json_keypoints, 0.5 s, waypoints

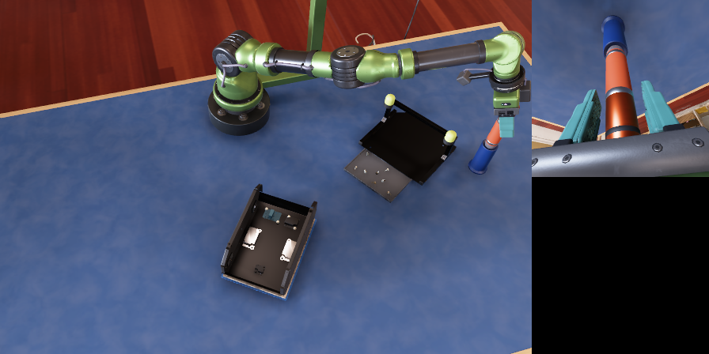R 345 559 179, 18 31 -93, -85 52 1, 52. Camera 962 -178 1086, -55 15 -82, 26 97 0
{"arm": {"points": [324.3, 522.3, 291.5, 376.3, 540.5, 178.9, 314.6, 578.4, 179.9]}}

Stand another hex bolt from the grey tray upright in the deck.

{"arm": {"points": [311.0, 502.8, 358.6, 363.0, 521.1, 246.0, 301.3, 558.9, 246.9]}}
